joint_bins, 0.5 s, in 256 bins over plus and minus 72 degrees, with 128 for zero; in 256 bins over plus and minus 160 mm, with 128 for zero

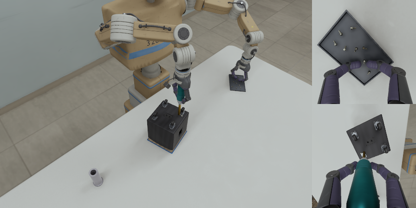R joints 130 15 -121 84 -73 38 -15, 440 -198 292, 1 1 -100, -98 17 -1, 25, tips 0 -21 146, 0 20 146. L joints 79 48 -103 73 -63 5 113, 413 392 2, 0 -12 -99, -100 4 0, 10, tips 0 14 130, 0 -13 130. Torso joints 490. Base. Camera 875 -719 1038, -49 43 -76, 67 74 -2

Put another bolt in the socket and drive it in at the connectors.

128 128 128 128 128 128 128 21 128 128 128 128 128 127 128 128 128 128 128 128 128 1 128 124 128 128 133 128 128 128 128 128
